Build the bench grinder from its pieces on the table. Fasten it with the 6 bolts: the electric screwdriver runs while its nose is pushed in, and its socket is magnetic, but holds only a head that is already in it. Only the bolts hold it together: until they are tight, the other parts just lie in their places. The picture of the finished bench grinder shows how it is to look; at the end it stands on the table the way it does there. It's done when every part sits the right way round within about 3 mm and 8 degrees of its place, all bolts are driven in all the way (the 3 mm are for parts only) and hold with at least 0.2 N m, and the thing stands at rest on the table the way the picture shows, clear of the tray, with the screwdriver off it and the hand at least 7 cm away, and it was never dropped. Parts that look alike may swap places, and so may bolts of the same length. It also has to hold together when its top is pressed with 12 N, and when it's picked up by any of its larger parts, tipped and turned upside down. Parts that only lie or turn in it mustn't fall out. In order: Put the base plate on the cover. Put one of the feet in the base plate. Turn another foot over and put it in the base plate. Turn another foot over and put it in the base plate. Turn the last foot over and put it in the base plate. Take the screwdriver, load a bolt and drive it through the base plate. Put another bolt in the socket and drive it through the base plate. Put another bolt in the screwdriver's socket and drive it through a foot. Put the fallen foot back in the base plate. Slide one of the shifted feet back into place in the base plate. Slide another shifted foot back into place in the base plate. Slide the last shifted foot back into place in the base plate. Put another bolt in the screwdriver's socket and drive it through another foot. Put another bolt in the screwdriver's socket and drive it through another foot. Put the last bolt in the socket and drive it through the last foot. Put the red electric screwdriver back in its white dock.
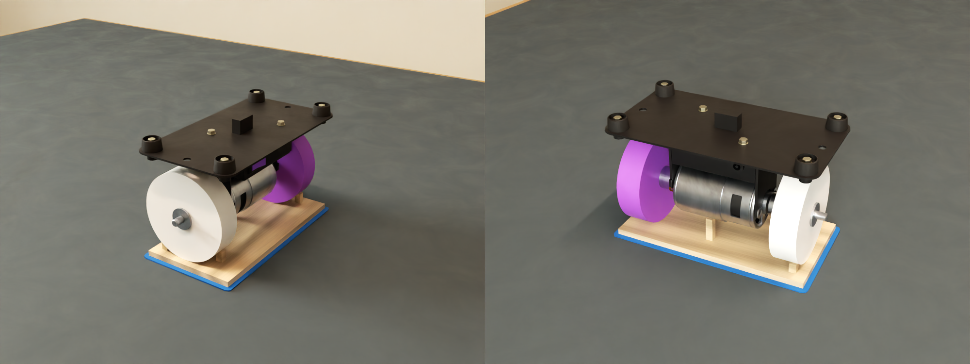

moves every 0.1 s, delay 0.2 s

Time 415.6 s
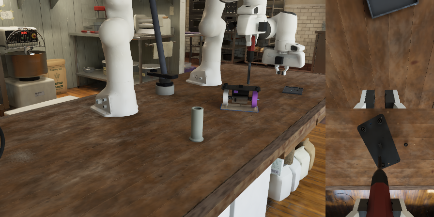C518 R589526551501600500565499576027e476434546 L649569609500600500576500435012e593436665

L534522527500484499503
L533526527501486499500
L528529524501488500500
L518530517500491500497
L510527509500494499500
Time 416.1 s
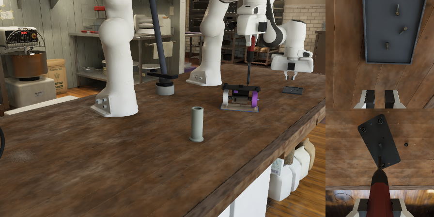C518 R589526551501600500565499576027e476434546 L667580623500600501592501460015e608442664

L503520503
L500512500
L499505500
R500499500
hold
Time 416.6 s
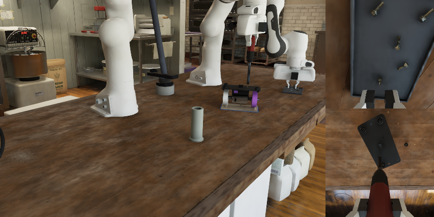C518 R589526551501600500565499576027e476434546 L671591627500600501595500467012e616448661

L500500500500500500503
hold
hold
L500500500500500500497
hold
hold
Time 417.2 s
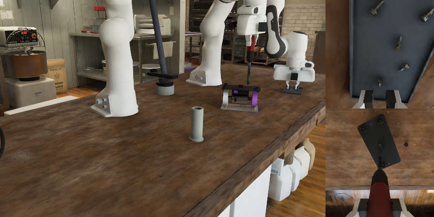C518 R589526551501600500565499576027e476434546 L670591627500600501594500467015e616448661

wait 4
L500500500500500500503
hold
hold
L500500500500500500497
hold
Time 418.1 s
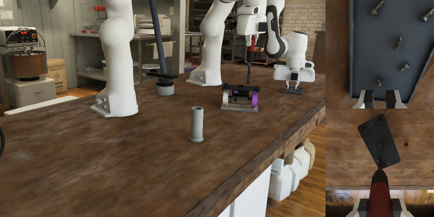C518 R589526551501600500565499576027e476434546 L670591627500600501594500467015e616448661

hold
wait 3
L500500500500500500503
hold
hold
L500500500500500500496
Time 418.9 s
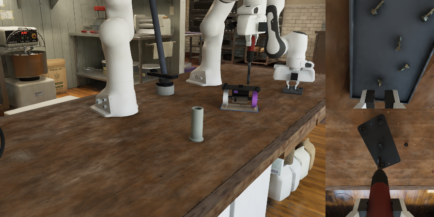C518 R589526551501600500565499576027e476434546 L670591627500600501594500467012e616448661

hold
hold
hold
hold
hold
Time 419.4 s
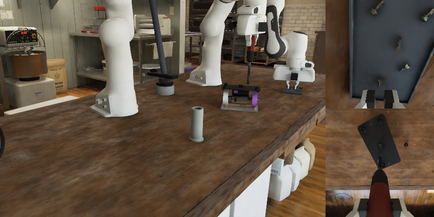C518 R589526551501600500565499576027e476434546 L670591627500600501594500467011e616448661

hold
hold
hold
hold
hold
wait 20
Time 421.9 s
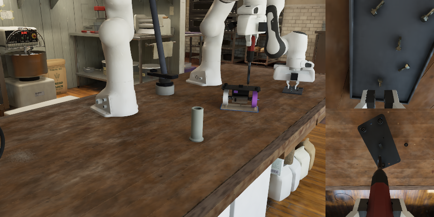C518 R589526551501600500565499576027e476434546 L670591627500600501594500467011e616448661

hold
hold
hold
hold
hold
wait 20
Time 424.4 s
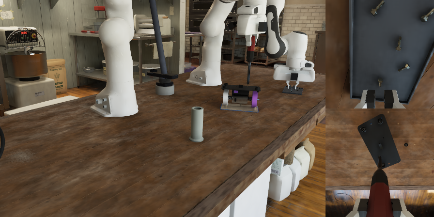C518 R589526551501600500565499576027e476434546 L670591627500600501594500467011e616448661

hold
hold
hold
hold
hold
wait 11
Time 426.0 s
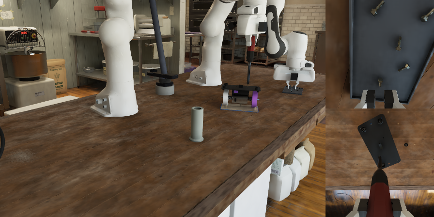C518 R589526551501600500565499576027e476434546 L670591627500600501594500467011e616448661

hold
hold
hold
hold
hold
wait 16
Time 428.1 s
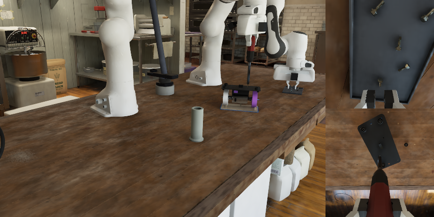C518 R589526551501600500565499576027e476434546 L670591627500600501594500467011e616448661

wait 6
R500500500
R500503499
R500505499
R501505499
R501502500
R501501500
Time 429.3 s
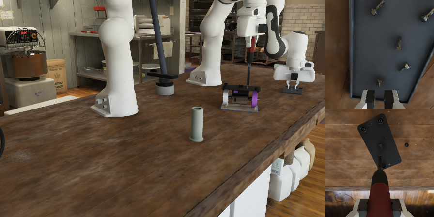C518 R589528551500600500565499576027e477434546 L671591627500600501594500467011e616448661

hold
R500501500
hold
R500501500
R500501500
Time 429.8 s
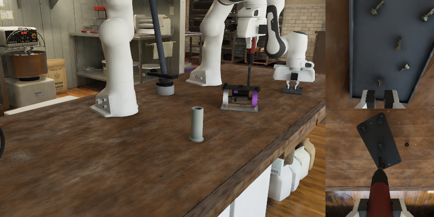C518 R590528551501600500565499576027e478434546 L671591627500600501594500467011e616448661

R500501500
hold
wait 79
R500500500
hold
R500501500
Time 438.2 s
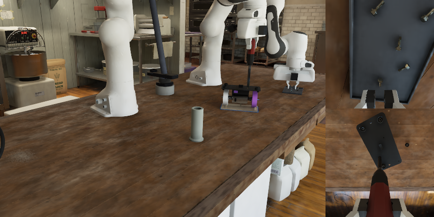C518 R590529551501600500565499576027e478434546 L671591627500600501594500467011e616448661

hold
hold
R500500500
hold
R500501500
hold
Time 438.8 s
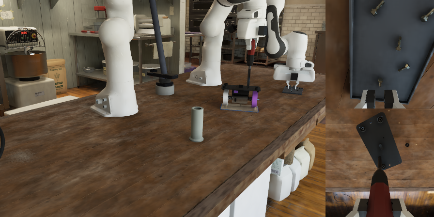C518 R590530551501600500565499576027e478434546 L671591627500600501594500467011e616448661

hold
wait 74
R500501500
R500503500
R500505500
R500505500
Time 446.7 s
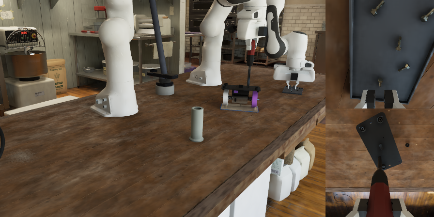C518 R590530551500600500565499576027e478434546 L671591627500600501594500467011e616448661

R500505500
R500505500
R500506500
hold
R499506500
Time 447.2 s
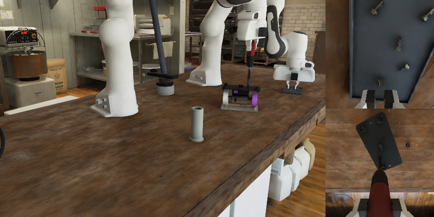C518 R590531551500600500565500576027e479435546 L671591627500600501594500467011e616448661

hold
R500506500
R500506500
hold
R499507500
